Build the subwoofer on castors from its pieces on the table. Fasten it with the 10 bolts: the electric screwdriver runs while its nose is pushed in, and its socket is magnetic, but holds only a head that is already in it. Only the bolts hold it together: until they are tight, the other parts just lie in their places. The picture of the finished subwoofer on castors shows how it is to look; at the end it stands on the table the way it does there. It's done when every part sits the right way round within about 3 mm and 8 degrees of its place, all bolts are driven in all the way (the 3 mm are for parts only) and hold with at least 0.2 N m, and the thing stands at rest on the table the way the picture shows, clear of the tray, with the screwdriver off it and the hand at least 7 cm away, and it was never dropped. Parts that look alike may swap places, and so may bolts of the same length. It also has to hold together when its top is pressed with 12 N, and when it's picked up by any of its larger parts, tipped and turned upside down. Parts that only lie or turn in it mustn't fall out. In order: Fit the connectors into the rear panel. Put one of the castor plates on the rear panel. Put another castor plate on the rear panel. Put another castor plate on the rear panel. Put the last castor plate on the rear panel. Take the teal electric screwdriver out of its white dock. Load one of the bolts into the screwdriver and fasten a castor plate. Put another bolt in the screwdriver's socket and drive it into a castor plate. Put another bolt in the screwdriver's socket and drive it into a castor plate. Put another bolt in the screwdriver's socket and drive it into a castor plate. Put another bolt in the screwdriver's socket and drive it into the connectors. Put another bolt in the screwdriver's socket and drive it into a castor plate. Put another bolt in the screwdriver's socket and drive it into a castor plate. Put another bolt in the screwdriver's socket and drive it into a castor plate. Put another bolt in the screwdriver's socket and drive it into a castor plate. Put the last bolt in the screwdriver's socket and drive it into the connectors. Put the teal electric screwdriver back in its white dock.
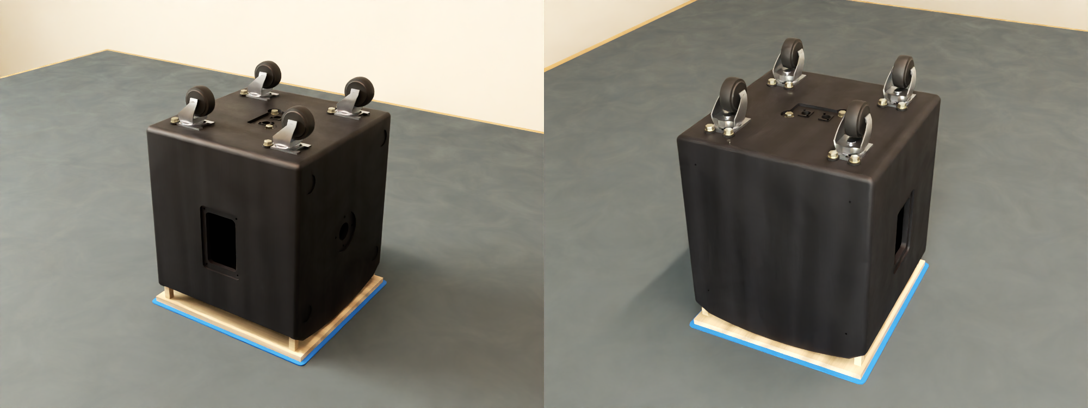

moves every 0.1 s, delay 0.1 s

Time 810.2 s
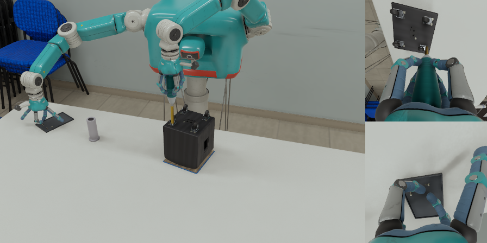C533 R337723599500600500510500599008t500489611i596500608m500511611r404500609e368641657 L490648534500600500546500411026t500520622i520500622m500480622r479500622e546574575

Li458502462m502540466r540503467
Li458502462m502540466r540503467
Li458502462m502541466r540503467
Li458502462m502541466r540503467
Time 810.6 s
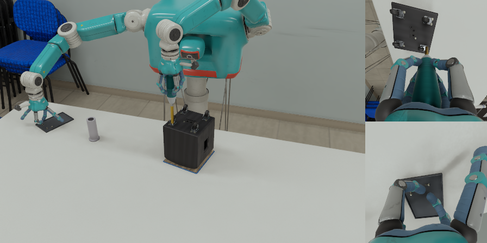C533 R337723599500600500510500599008t500489611i596500608m500511611r404500609e368641657 L490649534500600500546500411026t500520622i520500622m500480622r479500622e546574575

Li458502462m502541466r540503467
Li458502462m502540466r540503467
Li458502462m502541466r540503467
Li458502462m502541466r540503467
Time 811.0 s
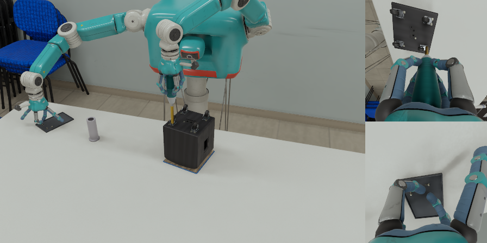C533 R337723599500600500510500599008t500489611i596500608m500511611r404500609e368641657 L490649534500600500546500411026t500520622i520500622m500480622r479500622e546574575

Li458502462m502541466r540503467
Li458502462m502541466r540503467
Li458502462m502541466r540503467
Li458502462m502541466r540503467
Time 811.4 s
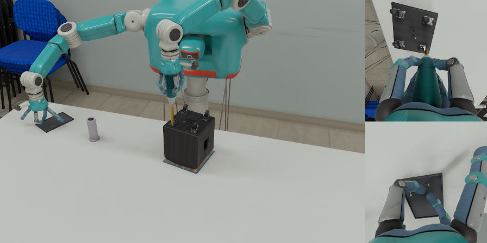C533 R337723599500600500510500599008t500489611i596500608m500511611r404500609e368641657 L490649534500600500546500411026t500520622i520500622m500480622r479500622e546574575

Li458502462m502541466r540503467
Li458502462m502541466r540503467
L501498501i458502462m502541466r540503467
L501500501i458502462m502541466r540503467
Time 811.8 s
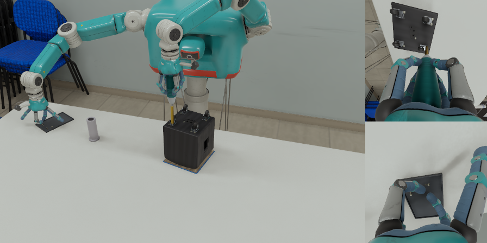C533 R337723599500600500510500599008t500489611i596500608m500511611r404500609e368641657 L490649534500600500546500411026t500520622i520500622m500480622r479500622e546574575

L501502501i458502462m502541466r540503467
L501503501i458502462m502541466r540503467
L501503501i458502462m502541466r540503467
L500502501i458502462m502541466r540503467
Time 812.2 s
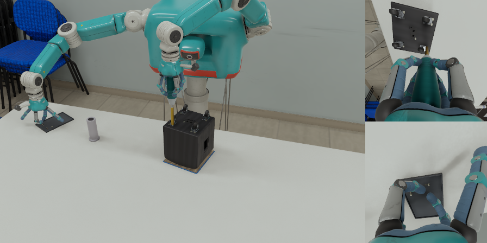C533 R337723599500600500510500599008t500489611i596500608m500511611r404500609e368641657 L490651534500600500546500411026t500520622i520500622m500480622r479500622e546575575

L500497501i458502462m502541466r540503467
Li458502462m502541466r540503467
Li458502462m502541466r540503467
Li458502462m502541466r540503467
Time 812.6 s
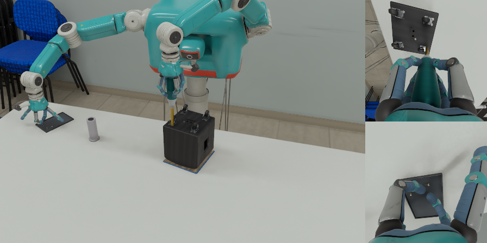C533 R337723599500600500510500599008t500489611i596500608m500511611r404500609e368641657 L490651534500600500546500411026t500520622i520500622m500480622r479500622e546575575

Li458502462m502541466r540503467
Li458502462m502541466r540503467
Li458502462m502541466r540503467
Li458502462m502541466r540503467
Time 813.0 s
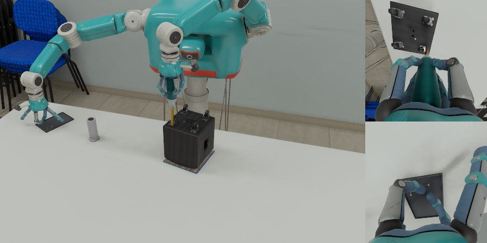C533 R337723599500600500510500599008t500489611i596500608m500511611r404500609e368641657 L490651534500600500546500411026t500520622i520500622m500480622r479500622e546575575

Li458502462m502541466r540503467
Li458502462m502541466r540503467
Li458502462m502541466r540503467
Li458502462m502541466r540503467
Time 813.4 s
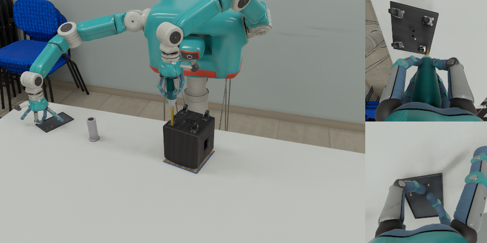C533 R337723599500600500510500599008t500489611i596500608m500511611r404500609e368641657 L490651534500600500546500411026t500520622i520500622m500480622r479500622e546575575

Li458502462m502541466r540503467
Li458502462m502541466r540503467
Li458502462m502541466r540503467
Li458502462m502541466r540503467
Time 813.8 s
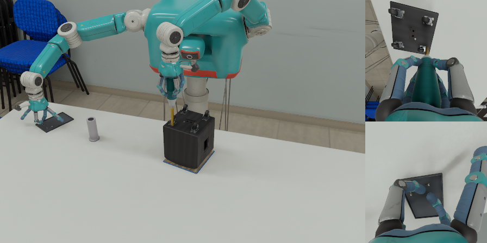C533 R337723599500600500510500599008t500489611i596500608m500511611r404500609e368641657 L490651534500600500546500411026t500520622i520500622m500480622r479500622e546575575

Li458502462m502541466r540503467
Li458502462m502541466r540503467
Li458502462m502541466r540503467
Li458502462m502541466r540503467
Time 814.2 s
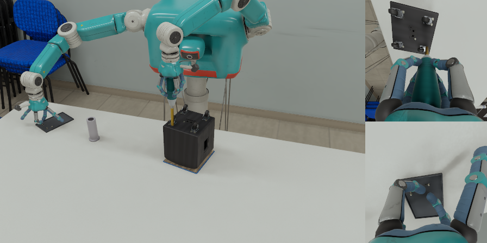C533 R337723599500600500510500599008t500489611i596500608m500511611r404500609e368641657 L490651534500600500546500411026t500520622i520500622m500480622r479500622e546575575

Li458502462m502541466r540503467
L501499501i458502462m502541466r540503467
L501502501i458502462m502541466r540503467
L501504501i458502462m502541466r540503467
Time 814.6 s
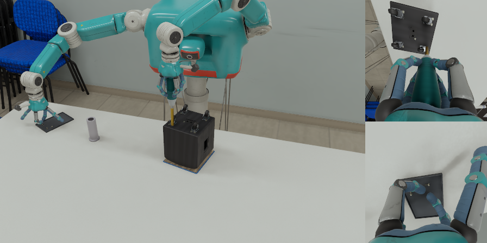C533 R337723599500600500510500599008t500489611i596500608m500511611r404500609e368641657 L490651534500600500546500411026t500520622i520500622m500480622r479500622e546575575

Li458502462m502541466r540503467
R500499500 Li458502462m502541466r540503467
Li458502462m502541466r540503467
L500502501i458502462m502541466r540503467
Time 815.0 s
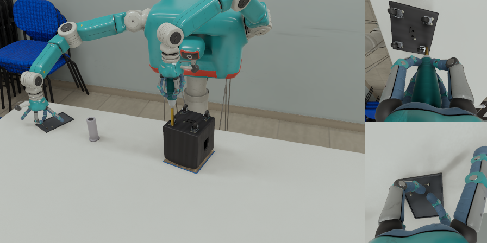C533 R337723599500600500510500599008t500489611i596500608m500511611r404500609e368641657 L490651534500600500546500411026t500520622i520500622m500480622r479500622e546575574

Li458502462m502541466r540503467
Li458502462m502541466r540503467e502504496
L501503501i458502462m502541466r540503467
Li458502462m502541466r540503467
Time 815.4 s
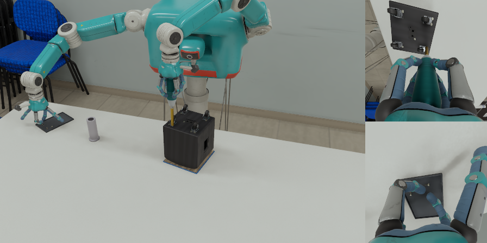C533 R337723599500600500510500599008t500489611i596500608m500511611r404500609e368641657 L490652534500600500546500411026t500520622i520500622m500480622r479500622e547576574

L501503501i458502462m502541466r540503467
Li458502462m502541466r540503467
L501503501i458502462m502541466r540503467
Li458502462m502541466r540503467
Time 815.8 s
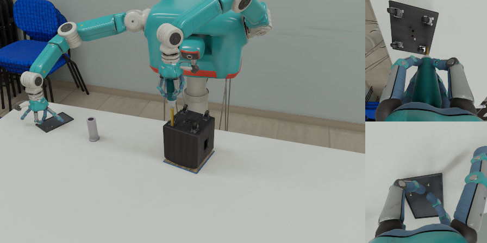C533 R337723599500600500510500599008t500489611i596500608m500511611r404500609e368641657 L490652534500600500546500411026t500520622i520500622m500480622r479500622e547576574

L501504501i458502462m502541466r540503467
Li458502462m502541466r540503467
Li458502463m502541466r540503467
Li458502463m502541466r540503467
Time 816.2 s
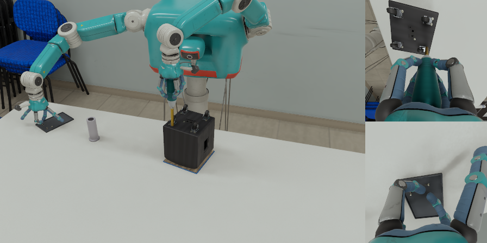C533 R337723599500600500510500599008t500489611i596500608m500511611r404500609e368641657 L490652534500600500546500411026t500520622i520500622m500480622r479500622e547576574

Li458502462m502541466r540503467
L501504501i458502462m502541466r540502467
Li458502462m502541466r540502467
Li458502463m502541466r540502467
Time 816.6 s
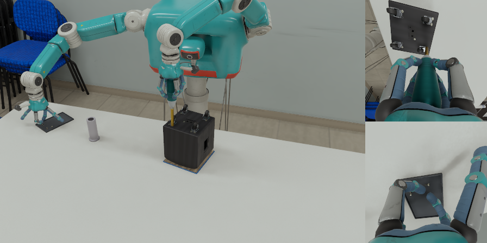C533 R337723599500600500510500599008t500489611i596500608m500511611r404500609e368641657 L490652534500600500546500411026t500520622i520500622m500480622r479500622e547576573

Li458502463m502541466r540502467
R500500501 Li458502462m502541466r540502467
R500502501500501500500 Li458502462m502541466r540502467
R500504501500502500500 L500504501i458502462m502541466r540502467
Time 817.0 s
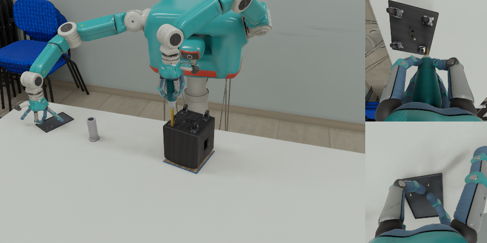C533 R337724599500600500511500599008t500489611i596500608m500511611r404500609e368641657 L490653534500600500546500411026t500520622i520500622m500480622r479500622e547576573

R500504501500502500500 Li458502462m502541466r540502467
R500504501500502500500 Li458502463m502541466r540502467
R500504501500502500500 Li458502463m502541466r540502467
R499504501 Li458502463m502541466r540502467
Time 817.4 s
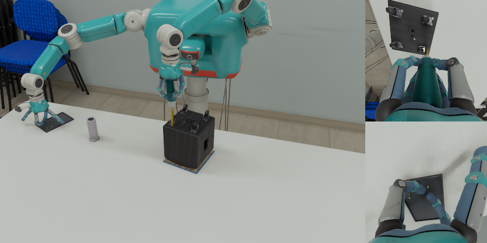C533 R337726599500600500514500599008t500489611i596500608m500511611r404500609e369643657 L490653534500600500546500411026t500520622i520500622m500480622r479500622e547576573

R499504500 L501504501i458502463m502541466r540502467
R500504500 Li458502463m502541466r540502467
R500504500 Li458502463m502541466r540502467
R500504500 Li458502463m502541466r540502467
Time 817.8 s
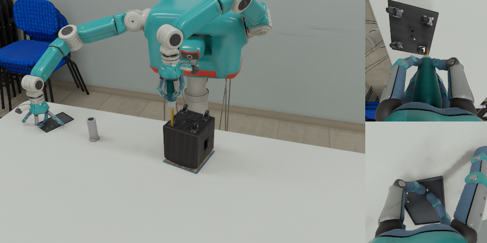C533 R337729599500600500514500599008t500489611i596500608m500511611r404500609e369644656 L490653534500600500546500411026t500520622i520500622m500480622r479500622e547576573

R500503500 Li458502463m502541466r540502467
R500499500 Li458502463m502541466r540502467
R500498501 Li458502463m502541466r540502467
Li458502463m502541466r540502467
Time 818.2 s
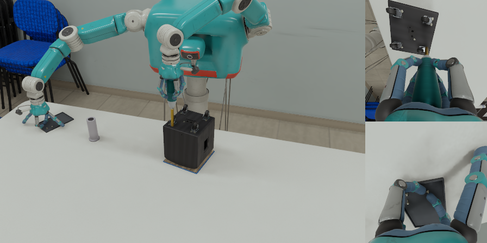C533 R337729599500600500514500599008t500490611i596500608m500511611r404500609e369645656 L490653534500600500546500411026t500520622i520500622m500480622r479500622e547576573

Rt500499501 Li458502463m502541466r540502467
Li458502463m502541466r540502467
Li458502463m502541466r540502467
R500499500 Li458502463m502541466r540502467
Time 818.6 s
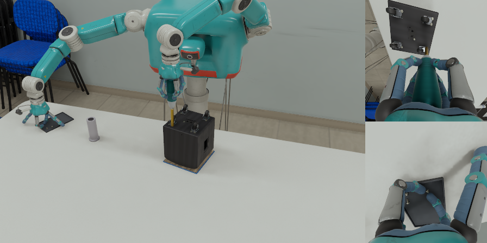C533 R337729599500600500514500599008t500489611i596500608m500511611r404500609e369645656 L490653534500600500546500411026t500520622i520500622m500480622r479500622e547576573

Li458502463m502541466r540502467
Li458502463m502541466r540502467
Li458502463m502541466r540502467
Li458502463m502541466r540502467
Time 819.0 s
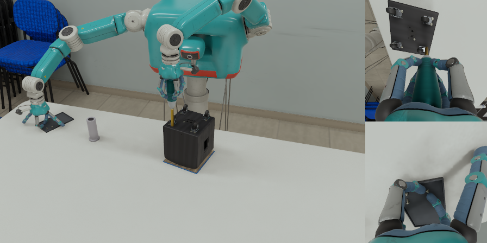C533 R337729599500600500514500599008t500489611i596500608m500511611r404500609e369645656 L490653534500600500546500411026t500520622i520500622m500480622r479500622e547576573

Li458502463m502541466r540502467
Li458502463m502541466r540502467
Rt500500501 Li458502463m502541466r540502467
Li458502463m502541466r540502467
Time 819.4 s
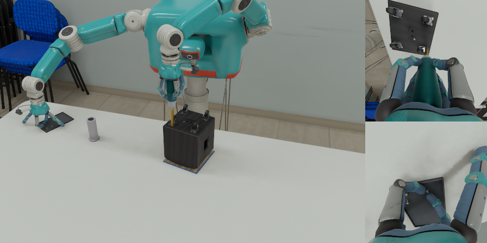C533 R337729599500600500514500599008t500489611i596500608m500511611r404500609e369645656 L490653534500600500546500411026t500520622i520500622m500480622r479500622e547576573

Li458502463m502541466r540502467
Li458502463m502541466r540502467
Li458502463m502541466r540502467
Li458502463m502541466r540502467
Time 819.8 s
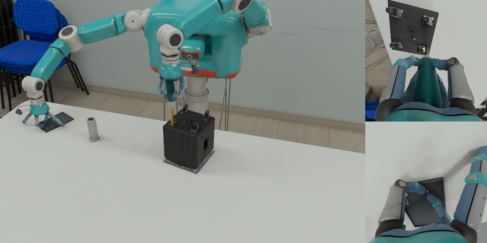C533 R337729599500600500514500599008t500490611i596500608m500511611r404500609e369645656 L490653534500600500546500411026t500520622i520500622m500480622r479500622e547576573

Rt500499500 Li458502463m502541466r540502467
Li458502463m502541466r540502467
Li458502463m502541466r540502467
Li458502463m502541466r540502467
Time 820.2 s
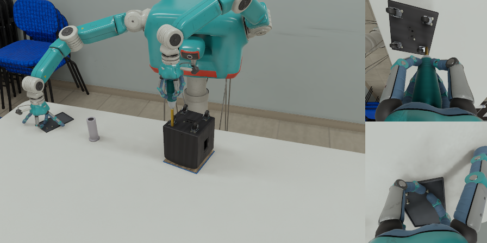C533 R337729599500600500514500599008t500489611i596500608m500511611r404500609e369645656 L490653534500600500546500411026t500520622i520500622m500480622r479500622e547576573

Li458502463m502541466r540502467
Li458502463m502541466r540502467
Li458502463m502541466r540502467
R500500500 Li458502463m502541466r540502467
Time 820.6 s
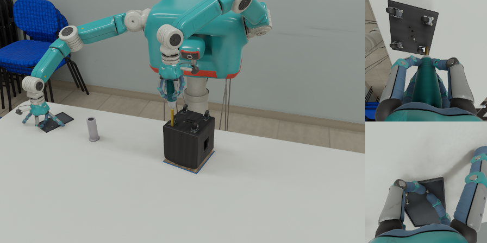C533 R337729599500600500514500599008t500489611i596500608m500511611r404500609e369645656 L490653534500600500546500411026t500520622i520500622m500480622r479500622e547576573

Li458502463m502541466r540502467
Rt500500501 Li458502463m502541466r540502467
R500501500t500504500m500495500 Li458502463m502541466r540502467
R500501499t500505500 Li458502463m502541466r540502467
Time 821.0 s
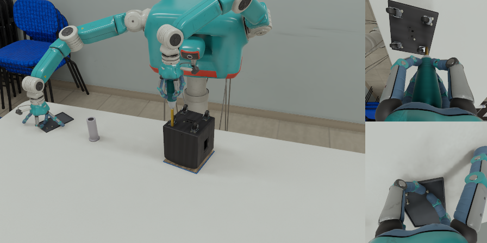C533 R337729599500600500514500599007t500490611i596500608m500511611r404500609e369645656 L490653534500600500546500411026t500520622i520500622m500480622r479500622e547576573

R500501498t500505500 Li458502463m502541466r540502467
Rt500504501m500496501 Li458502463m502541466r540502467
Rt500500499m500499499 Li458502463m502541466r540502467
R500501501t500501498i497500503m500495497r502500501 Li458502463m502541466r540502467
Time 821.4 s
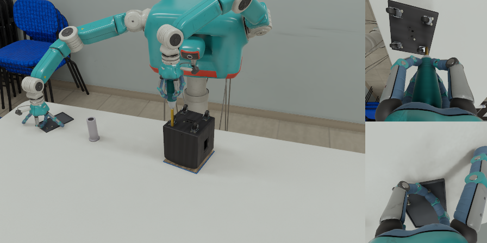C533 R336729599500600500514500599000t500495611i596500608m500506611r404500609e369645655 L490653534500600500546500411026t500520622i520500622m500480622r479500622e547576573

Rt500502497i495500504m500495496r504500503 Li458502463m502541466r540502467
Rt500503498i495500504r505500504 Li458502463m502541466r540502467
Rt500504498i495500504m500494496r505500504 Li458502463m502541466r540502467
R500501500i495500504r505500504 Li458502463m502541466r540502467
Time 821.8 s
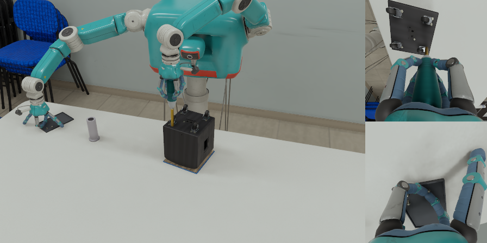C533 R336729599500600500514500599000t500494610i591500612m500506610r408500612e369645655 L490653534500600500546500411026t500520622i520500622m500480622r479500622e547576573

Ri495500504m500493495r506500504 Li458502463m502541466r540502467
Rt500504497i494500504 Li458502463m502541466r540502467
Rr506500504 Li458502463m502541466r540502467
Ri494500504 Li458502463m502541466r540502467
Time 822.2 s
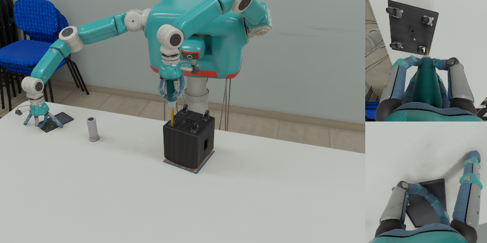C533 R336729599500600500514500599000t500495610i588500615m500506610r411500614e369645655 L490653534500600500546500411026t500520622i520500622m500480622r479500622e547576573

Li458502463m502541466r540502467
Re499496498 Li458502463m502541466r540502467
Li458502463m502541466r540502467
Li458502463m502541466r540502467
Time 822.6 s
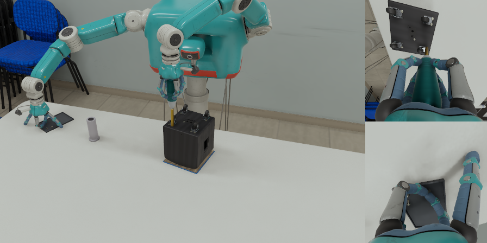C533 R336729599499600500514500599000t500495610i588500615m500506610r411500614e369644655 L490653534500600500546500411026t500520622i520500622m500480622r479500622e547576573

Rt500506496m500490493 Li458502463m502541466r540502467
R501500501t500507495m500489492 Li458502463m502541466r540502467
R501498501 Li458502463m502541466r540502467
R500495500i494500504r506500504 Li458502463m502541466r540502467
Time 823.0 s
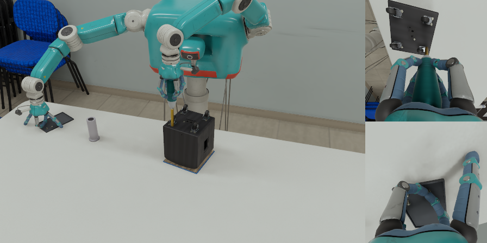C533 R336729599499600500514500599000t500495611i587500616m500506611r412500615e369644655 L490653534500600500546500411026t500520622i520500622m500480622r479500622e547576573

R500494500m500489491 Li458502463m502541466r540502467
Rr506500503 Li458502463m502541466r540502467
Rr505500503 Li458502463m502541466r540502467
Rr505500503 Li458502463m502541466r540502467
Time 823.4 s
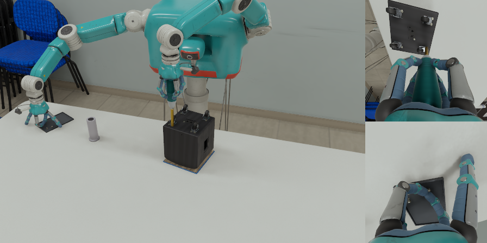C533 R336728599500600500514500599000t500495611i582500619m500506611r419500619e369643655 L490653534500600500546500411026t500520622i520500622m500480622r479500622e547576573

Rr505500502 Li458502463m502541466r540502467
Rr503500501 Li458502463m502541466r540502467
Li458502463m502541466r540502467
Rr504500502 Li458502463m502541466r540502467
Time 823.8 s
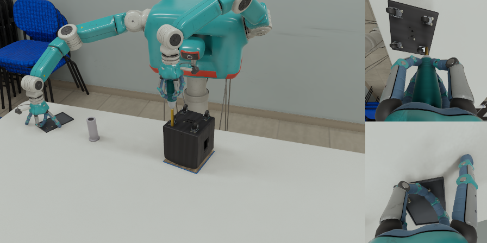C533 R337728599500600500514500599000t500495611i582500619m500506611r421500620e369643655 L490653534500600500546500411026t500520622i520500622m500480622r479500622e547576573

Li458502463m502541466r540502467
Li458502463m502541466r540502467
Li458502463m502541466r540502467
Li458502463m502541466r540502467
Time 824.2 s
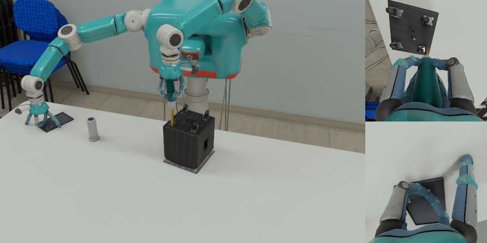C533 R337728599500600500514500599000t500495611i582500619m500506611r421500620e369643655 L490653534500600500546500411026t500520622i520500622m500480622r479500622e547576573

Li458502463m502541466r540502467
Li458502463m502541466r540502467
Li458502463m502541466r540502467
Li458502463m502541466r540502467
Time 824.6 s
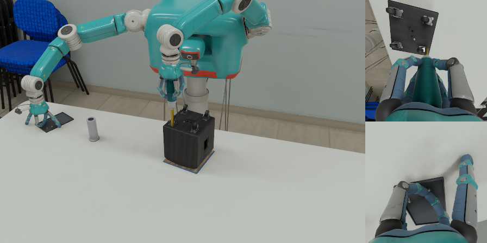C533 R337728599500600500514500599000t500495611i582500619m500506611r421500620e369643655 L490653534500600500546500411026t500520622i520500622m500480622r479500622e547576573

Li458502463m502541466r540502467
Li458502463m502541466r540502467
Rt500506495 Li458502463m502541466r540502467
Li458502463m502541466r540502467
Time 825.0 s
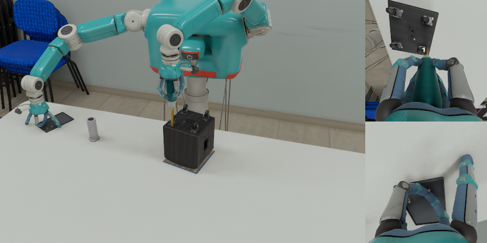C533 R337728599500600500514500599000t500495611i582500619m500506611r421500620e369643655 L490653534500600500546500411026t500520622i520500622m500480622r479500622e547576573

Li458502463m502541466r540502467
R503496500499497500500 L501500501i458502463m502541466r540502467
R508493499499492499500 L501493501i458502463m502541466r540502467
R516487497497484497500 L500483502i458502463m502541466r540502467
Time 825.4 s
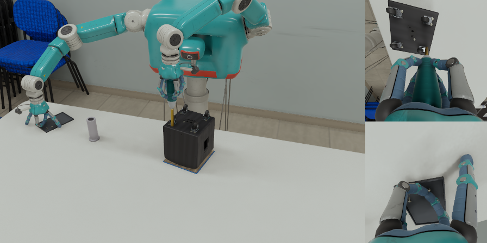C533 R337727599500600499511501599000t500495611i582500619m500506611r423500621e368642656 L490652534500600500546500411026t500520622i520500622m500480622r479500622e547576574

R524480495495477495500 L498473502500501501500i458502462m502541466r540502467
R529476495493472494500 L495469506501502504500i458502462m502541466r540502467
R532475494491468494500 L492477512502504506500i458502462m502541466r540502467
R532474493490468495500 L488488516503505509500i458502462m502541466r540502467
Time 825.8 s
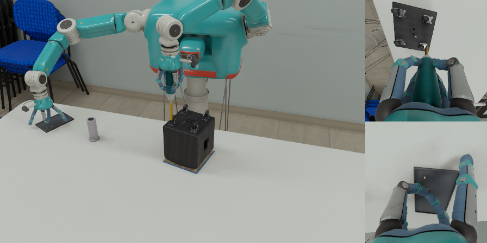C533 R348719596509599493475509596000t500495611i582500619m500506611r425500622e367634662 L488643536497600501544503410026t500520622i520500622m500480622r479500622e549573575

R532473493490468496500 L485494519503506511500i458502462m502541466r540502467
R532473494489468496500 L485498521503507512500i458502462m502541466r540502467
R532475495488468496500 L485498522503507513500i458502462m502541466r540502467
R532476494487469497500 L484499522503506513500i458502462m502541466r540502467
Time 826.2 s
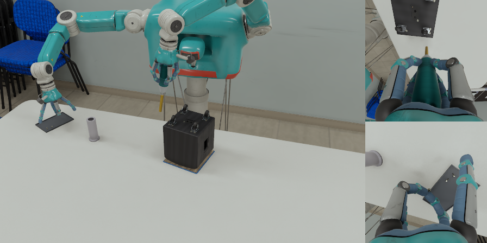C533 R362708593520597484434525571000t500495611i582500619m500506611r425500622e367627666 L482642544481598507534513407026t500520622i520500622m500480622r479500622e554571574

R532475493486469498500 L484499520503506513500i458502462m502541466r540502467
R532478492484470499500 L485503519503506513500i458502462m502541466r540502467
R533482492484470500500 L486507518502506513500i458502462m502541466r540502467
R535488493483470501500 L487510518501506513500i458502462m502541466r540502467
